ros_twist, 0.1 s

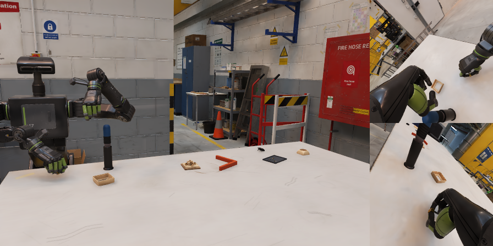R 532 112 17, -2 12 -99, 53 84 9, 0, tips 17 38 105, 19 57 107, 6 45 64, -10 42 57, -22 41 52. L 508 256 242, 0 0 -100, -97 26 0, 5, tips 18 -32 106, 18 -62 108, 7 -44 74, -10 -40 66, -21 -39 60. Base. Camera 1763 234 468, -92 35 -19, 35 94 1

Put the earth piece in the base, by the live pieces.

right_twist: {linear: {x: -0.031, y: -0.006, z: -0.002}, angular: {x: -0.38, y: -0.59, z: 0.08}}
right_gripper: {position: 0.000}
right_thumb: {thumb_x: 0.000, thumb_y: 0.000, thumb_z: 0.000}
right_index: {index_x: 0.000, index_y: 0.000, index_z: 0.000}
right_middle: {middle_x: 0.000, middle_y: 0.000, middle_z: 0.000}
right_ring: {ring_x: 0.000, ring_y: 0.000, ring_z: 0.000}
right_little: {little_x: 0.000, little_y: 0.000, little_z: 0.000}
left_twist: {linear: {x: 0.000, y: 0.000, z: 0.000}, angular: {x: 0.00, y: 0.00, z: 0.00}}
left_gripper: {position: 0.005}
left_thumb: {thumb_x: 0.000, thumb_y: 0.000, thumb_z: 0.000}
left_index: {index_x: 0.000, index_y: 0.000, index_z: 0.000}
left_middle: {middle_x: 0.000, middle_y: 0.000, middle_z: 0.000}
left_ring: {ring_x: 0.000, ring_y: 0.000, ring_z: 0.000}
left_little: {little_x: 0.000, little_y: 0.000, little_z: 0.000}
cmd_vel: {linear: {x: 0.000, y: 0.000}, angular: {z: 0.00}}
